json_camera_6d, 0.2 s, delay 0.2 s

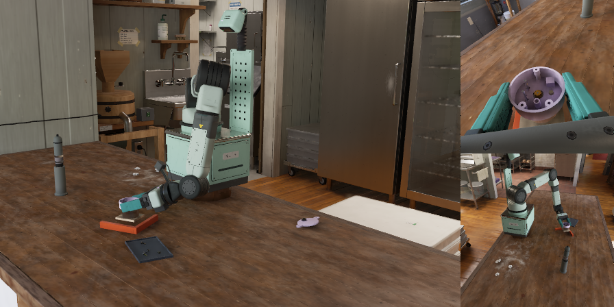R -308 155 1605, -91 26 34, 29 -21 93, 68. Camera 597, 1 -97 -23
{"arm": {"position": [-0.308, 0.155, 1.605], "rotation": [-0.313, -0.942, -0.120, 0.287, -0.214, 0.934], "gripper": 0.068}}

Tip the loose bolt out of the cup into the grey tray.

{"arm": {"position": [-0.310, 0.180, 1.613], "rotation": [-0.313, -0.943, -0.115, 0.299, -0.213, 0.930], "gripper": 0.058}}
